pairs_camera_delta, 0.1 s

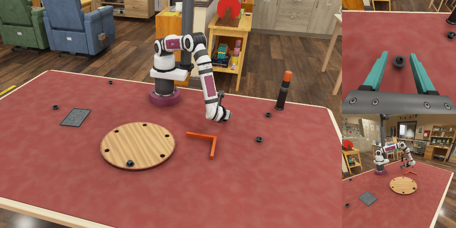R 251 -3 1265, 35 1 94, 91 24 -34, 48. Camera 724, 1 -84 -54

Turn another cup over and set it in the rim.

position x=+3 y=+8 z=+8 rotation rx=+0.0 ry=+0.9 rz=+0.0
